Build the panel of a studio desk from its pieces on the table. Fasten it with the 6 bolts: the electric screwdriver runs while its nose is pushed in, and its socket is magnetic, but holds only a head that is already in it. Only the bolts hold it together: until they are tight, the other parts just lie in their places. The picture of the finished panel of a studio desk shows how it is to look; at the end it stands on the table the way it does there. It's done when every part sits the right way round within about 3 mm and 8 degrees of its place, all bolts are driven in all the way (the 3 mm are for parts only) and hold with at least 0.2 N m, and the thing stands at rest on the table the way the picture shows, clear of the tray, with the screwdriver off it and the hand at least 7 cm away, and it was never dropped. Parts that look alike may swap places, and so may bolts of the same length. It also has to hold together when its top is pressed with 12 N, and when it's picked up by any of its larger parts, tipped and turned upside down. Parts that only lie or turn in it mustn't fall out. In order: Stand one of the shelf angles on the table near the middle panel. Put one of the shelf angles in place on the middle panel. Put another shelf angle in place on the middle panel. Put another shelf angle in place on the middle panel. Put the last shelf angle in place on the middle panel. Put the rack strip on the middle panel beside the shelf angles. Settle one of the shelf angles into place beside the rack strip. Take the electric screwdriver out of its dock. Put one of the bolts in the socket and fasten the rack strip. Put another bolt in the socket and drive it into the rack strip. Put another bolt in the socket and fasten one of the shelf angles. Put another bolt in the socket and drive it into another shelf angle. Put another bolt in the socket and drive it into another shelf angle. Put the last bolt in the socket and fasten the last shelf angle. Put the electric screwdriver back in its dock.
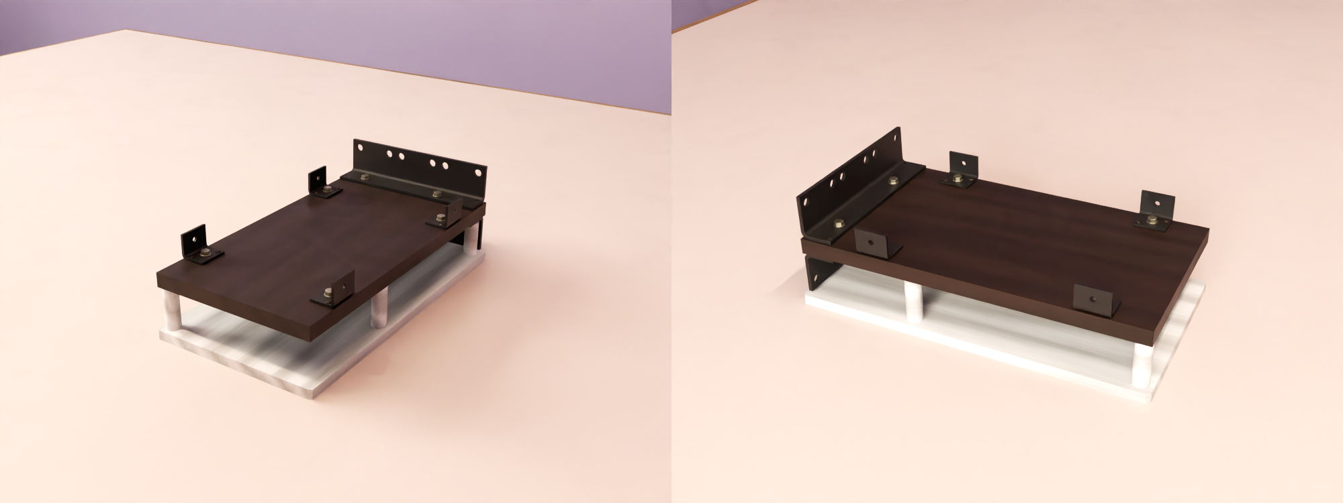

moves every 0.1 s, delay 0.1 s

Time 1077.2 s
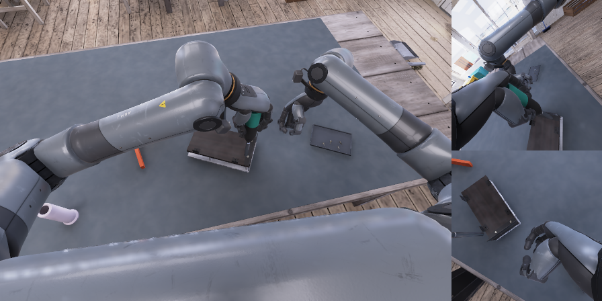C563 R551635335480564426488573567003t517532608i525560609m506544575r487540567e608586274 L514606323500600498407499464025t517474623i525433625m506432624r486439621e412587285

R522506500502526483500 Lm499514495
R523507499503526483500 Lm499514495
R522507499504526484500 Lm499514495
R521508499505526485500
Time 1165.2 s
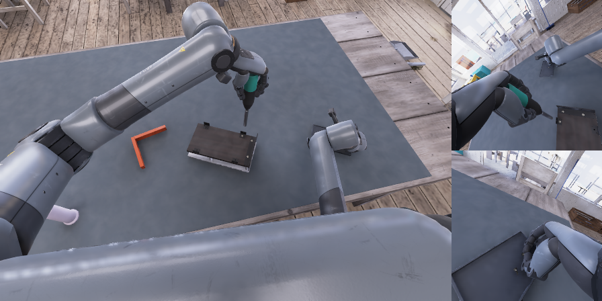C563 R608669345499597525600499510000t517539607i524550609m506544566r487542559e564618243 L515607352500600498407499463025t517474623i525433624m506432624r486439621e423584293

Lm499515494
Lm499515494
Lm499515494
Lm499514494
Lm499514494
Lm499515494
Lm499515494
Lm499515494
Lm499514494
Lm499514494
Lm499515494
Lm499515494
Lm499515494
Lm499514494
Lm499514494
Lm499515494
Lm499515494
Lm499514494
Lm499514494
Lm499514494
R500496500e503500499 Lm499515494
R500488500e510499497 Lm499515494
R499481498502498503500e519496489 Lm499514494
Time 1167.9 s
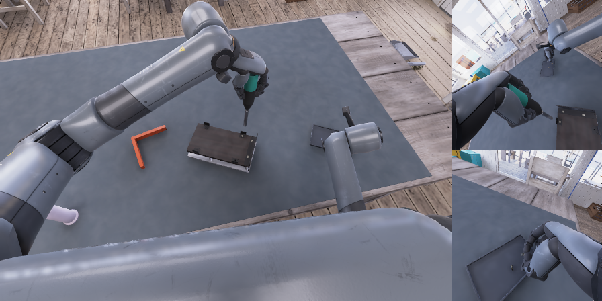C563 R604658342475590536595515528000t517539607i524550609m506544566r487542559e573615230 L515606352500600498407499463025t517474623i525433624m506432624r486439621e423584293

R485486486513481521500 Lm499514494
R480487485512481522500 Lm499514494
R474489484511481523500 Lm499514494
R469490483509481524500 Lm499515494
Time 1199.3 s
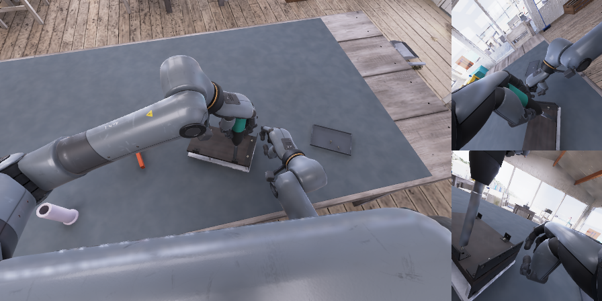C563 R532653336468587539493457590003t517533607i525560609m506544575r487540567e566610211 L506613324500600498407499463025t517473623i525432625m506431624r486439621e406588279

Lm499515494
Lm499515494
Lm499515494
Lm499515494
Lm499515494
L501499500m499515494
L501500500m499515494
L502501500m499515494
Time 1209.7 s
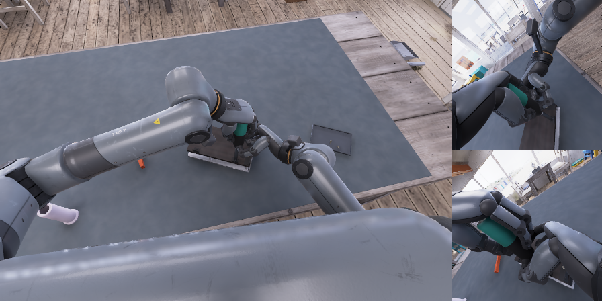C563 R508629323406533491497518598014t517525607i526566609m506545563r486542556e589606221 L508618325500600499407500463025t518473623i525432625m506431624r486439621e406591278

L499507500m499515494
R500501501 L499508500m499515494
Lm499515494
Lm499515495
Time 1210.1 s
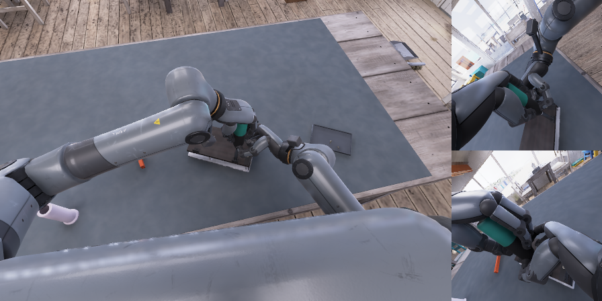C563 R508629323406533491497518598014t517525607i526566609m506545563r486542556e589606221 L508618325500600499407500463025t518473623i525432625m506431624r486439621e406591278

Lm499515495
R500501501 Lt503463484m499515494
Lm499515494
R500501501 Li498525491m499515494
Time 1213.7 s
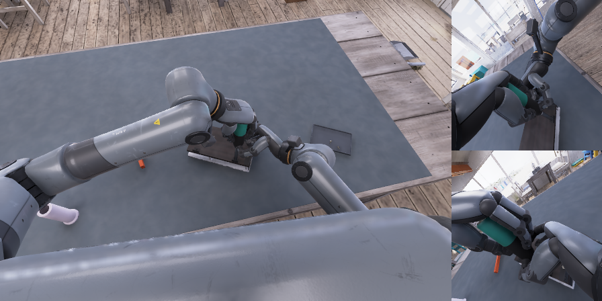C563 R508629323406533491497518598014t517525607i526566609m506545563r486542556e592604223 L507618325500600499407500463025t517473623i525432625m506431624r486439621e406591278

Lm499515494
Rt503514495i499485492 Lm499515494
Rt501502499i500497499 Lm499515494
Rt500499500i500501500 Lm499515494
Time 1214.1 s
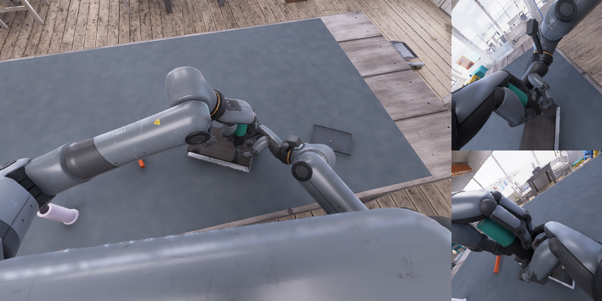C563 R508629323406533491497518598014t517525607i526567609m506545563r486542556e592604223 L507618325500600499407500463025t517473623i525432625m506431624r486439621e406591278

Rt500498500 Lm499515494
Rt500498500i500501500 Lm499515494
Rt500497500i500501500 Lm499516494
Rt500493500i501508500m500499503r500499503 L499507501m499516494
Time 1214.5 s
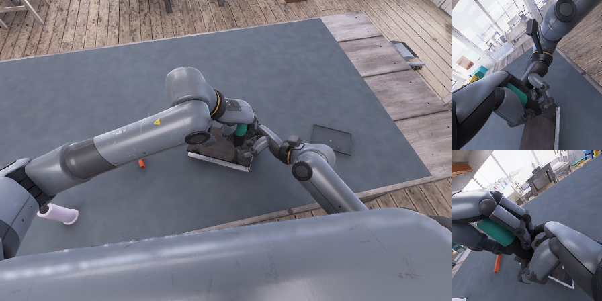C563 R508629323406533491497518598019t517522608i526569609m506545563r486542556e593604223 L508618325500600499407500463025t515473623i525433625m506431624r486439621e406591278

Rt500491501i501510500m500498507r500498506 Lt506463484m499516494
Rt500495500m500498507r500498507 Lm499516494
Ri500502500m500500507r500499506 Lm499517494
R504499501m500501505r500500504 Lt507463485m499517494
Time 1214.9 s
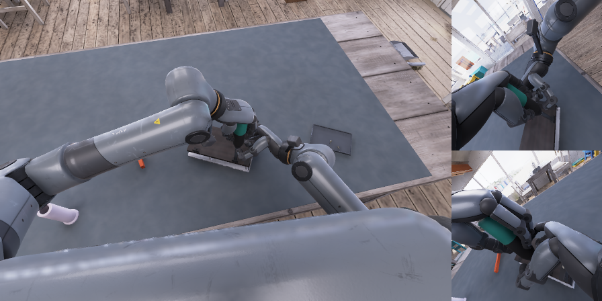C563 R508629323406533491497518598030t517515608i527579609m506543570r487540563e592604223 L508618325500600499407500463025t514473623i525433625m506430624r486439621e406591278

R514496502r500500503 Lm499517494
R519496505502499498500t500504500i499496500m500500502 Lt508463485m499517494
R516501510507497492500t500510500i499491500 Lt508463484m499517494
R508508514512495486500t500512500i499488500 Lm499516494
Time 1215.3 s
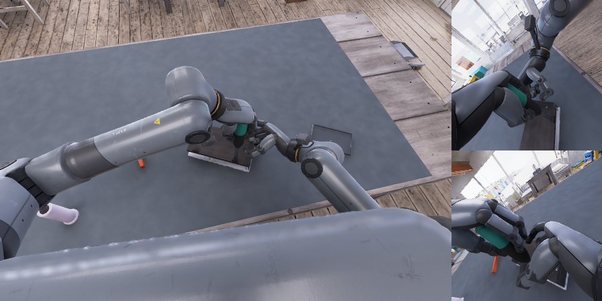C563 R514629325408539491496513599023t517519608i526574609m506544575r487540566e598601225 L508618325500600499407500463025t515473623i525433625m506431624r486439621e406591278

R497515516516493482500t500510500i499488500 Lm499516494
R490519516518492479500i499495500 Lm499516494
R489521517518493479500t500504500i499495500 Lm499516494
R490522516518493479500t500504500 Lm499516494
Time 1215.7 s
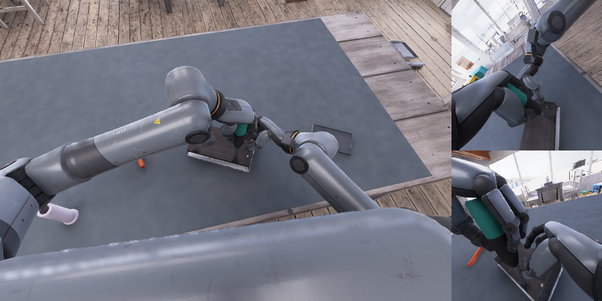C563 R512637332425566495485491598008t517529608i525563609m506544575r487540566e595605233 L508618325500600499407500463025t516473623i525433625m506431624r486439621e406590278

R490522515518492479500t501498499i500494498m500500499 Lt507463484m499516494
R489522515518493479500t501507495i499487493m500500497r500500497 Lm499516494
R489524515518493480500t503515492i499482489 Lm499516494
R490525512515494484500t502514494i499488493m500500497r500500497 Lt507463484m499516494
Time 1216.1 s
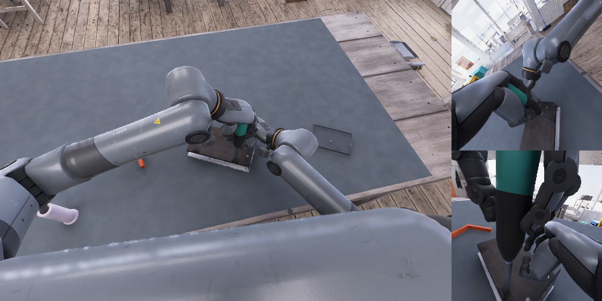C563 R508648339449585509468472590000t518536604i524550603m506544572r487540564e588610238 L508618325500600499407500463025t516473623i525433625m506431624r486439621e406591278

R494523507508497491500t499496504i501511506m500500503r500500502 Lm499516494
R497517503i501510505r500500503 Lm499516494
Rm500500503 Lm499516494
R500502500500500500500 Lm499516494
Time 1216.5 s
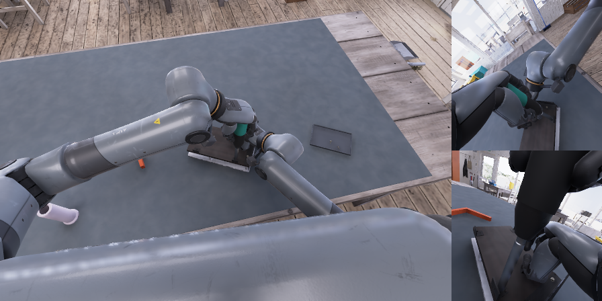C563 R506655340456589514463468587001t517533608i525559608m506544575r487540566e584612239 L508618325500600499407500463025t516473623i525432625m506431624r486439621e406591278

R501501500t500499500 Lm499516494
Lt507463484m499516494
Lm499516494
R500501501 Lm499516494
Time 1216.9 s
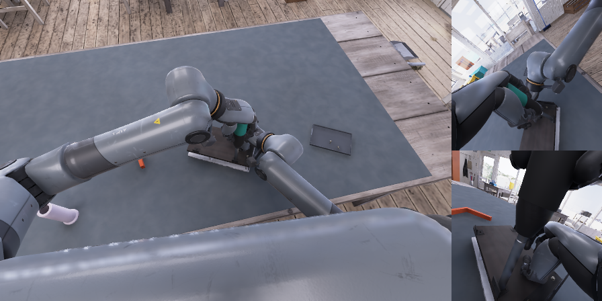C563 R507655340456589514463468587003t517532608i525560609m506544575r487540566e584612239 L508618325500600499407500463025t517473623i525432625m506431624r486439621e406591278

R500503501 Lm499515495
R500503501 Lm499515495
R500503501 Lm499515495
R500504501 Lm499515494
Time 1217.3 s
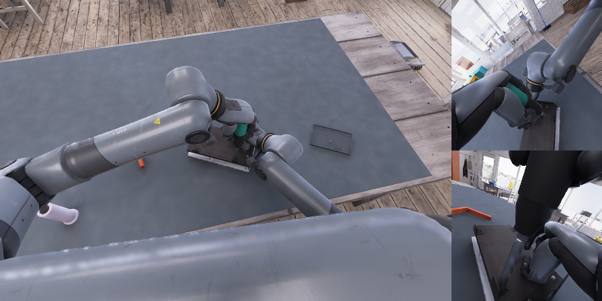C563 R507656341456589514463468587003t518532607i525560609m506544575r487540566e584612239 L508618325500600499407500463025t517473623i525432625m506431624r486439621e406591278

Lm499515494
Lm499515494
Lm499515495
Lm499515495
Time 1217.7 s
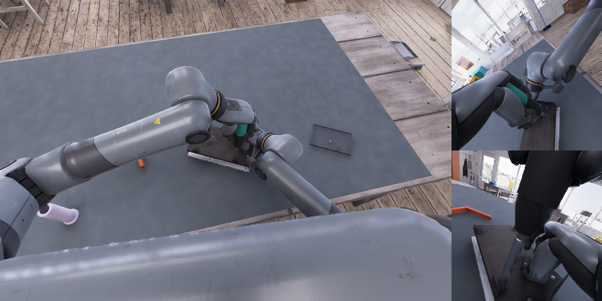C563 R507656341456589513463468587003t518533607i525560609m506544575r487540566e584612240 L508618325500600499407500463025t517473623i525432625m506431624r486439621e406591278

Lm499515495
Lm499515494
Lm499515494
Rt499499500 Lm499515494
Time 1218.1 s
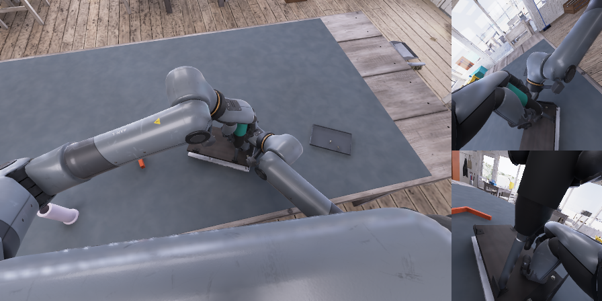C563 R507656341456589513463468587003t518533607i525560609m506544575r487540566e584612240 L508618325500600499407500463025t517473623i525432625m506431624r486439621e406591278

Lm499515495
R500503501t499499501 Lm499515495
Lm499515495
Lm499515494
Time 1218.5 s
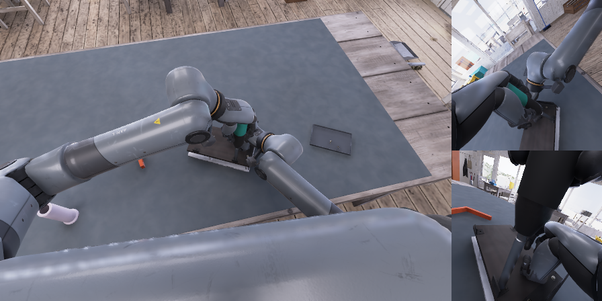C563 R507656341456589513463468587003t517532608i525560609m506544575r487540566e584612240 L508618325500600499407500463025t518473623i525432625m506431624r486439621e406591278

Lm499515494
Lm499515495
Rt499500500 Lm499515495
Lm499515495
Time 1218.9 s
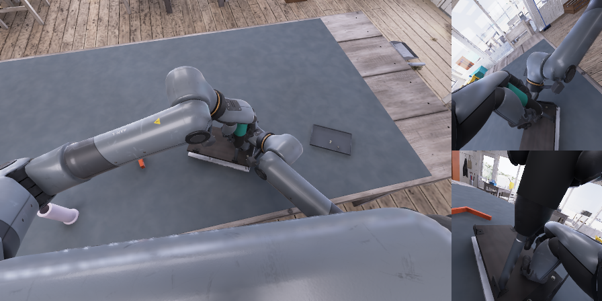C563 R507656341456589513463468587003t517532608i525560609m506544575r487540566e584612240 L508618325500600499407500463025t518473623i525432625m506431624r486439621e406591278

Lm499515495
Lm499515494
Lm499515494
Lm499515494
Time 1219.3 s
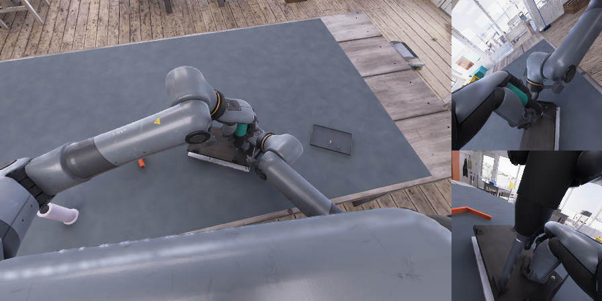C563 R507656341456589513463468587003t517533608i525560609m506544575r487540566e584612240 L508618325500600499407500463025t518473623i525432625m506432624r486439621e406591278

Lm499515495
Lm499515495
Lm499515495
Lm499515494
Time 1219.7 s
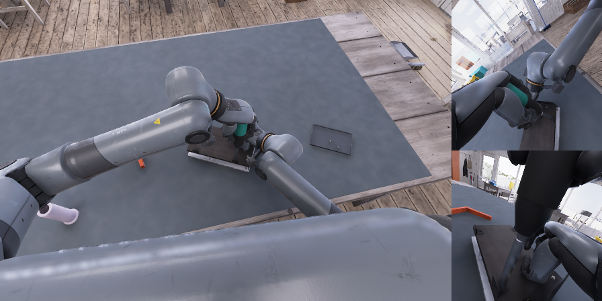C563 R507656341456589513463468587003t517533608i525560609m506544575r487540566e584612240 L508618325500600499407500463025t518473623i525432625m506432624r486439621e406591278

Lm499515494
Lm499515494
Lm499515495
Lm499515495
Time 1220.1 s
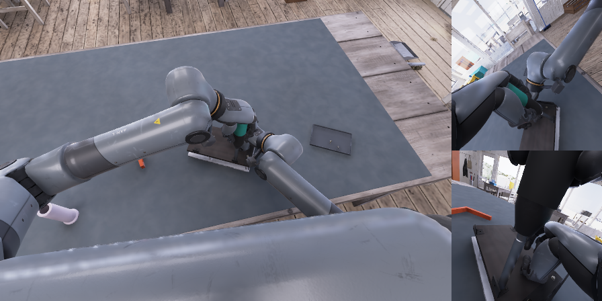C563 R507656341456589513463468587003t517533608i525560609m506544575r487540566e584612240 L508618325500600499407500463025t518473623i525432625m506432624r486439621e406591278

Lm499515495
Lm499515494
Lm499515494
Lt505462484m499515494
Lm499515495
Lm499515495
Lm499515495
Lm499515494
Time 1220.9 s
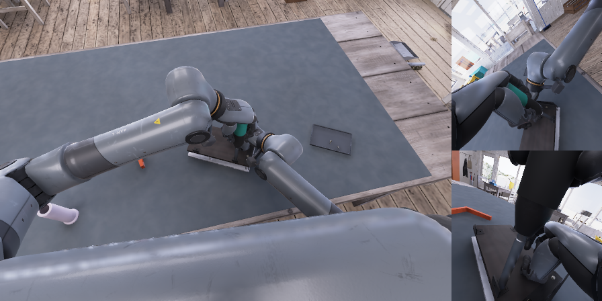C563 R507656341456589513463468587003t517533608i525560609m506544575r487540566e584612240 L508618325500600499407500463025t517473623i525432625m506431624r486439621e406591278

Lm499515494
Lm499515494
Rt498499500 Lm499515494
Lm499515494
Lm499515494
Lm499515494
Lm499515494
Rt499500500 Lm499515494
Lm499515494
Lm499515494
Lm499515494
Lm499515494
Lm499515494
Rt500499500 Lm499515494
Lm499515494
Lm499515494
Lm499515494
Lm499515494
Lm499515494
Lm499515494
Lm499515494
Rt499500501 Lm499515494
Lm499515494
Lm499515494
Lm499515494
Lm499515494
Lm499515494
Lm499515494
Rt499499500 Lm499515494
Lm499515494
Lm499515494
Lm499515494
Lm499515494
Lm499515494
Lm499515494
Lm499515494
Lm499515494
Lm499515494
Lm499515494
Lm499515494
Lm499515494
L499506501m499515494
L499503501m499515494
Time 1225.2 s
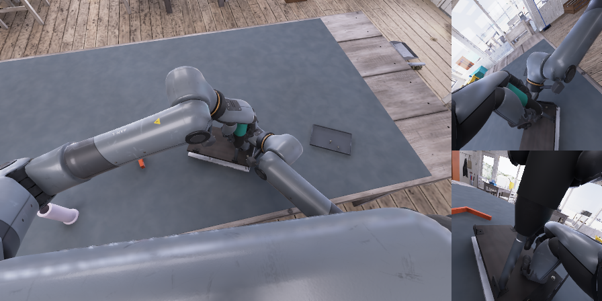C563 R507656341456589514463468587003t517532608i525560609m506544575r487540566e584612240 L508618325500600499407500463025t517473623i525432625m506431624r486439621e406591278

L499499500m499515494
L499497500m499515494
L500496500m499515494
L500493501m499515495
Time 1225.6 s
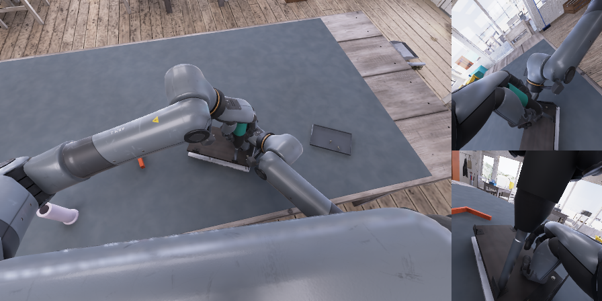C563 R506656340456589513463468587003t517532608i525560609m506544575r487540566e584612239 L507617324499600498407499463025t517473624i525433625m506432624r486439621e406590278

Rt499500500 L500487501m499514495
L499479501m499515495
R500500500 L496475501m499515494
R500491500t498501500 L490478503m499515494
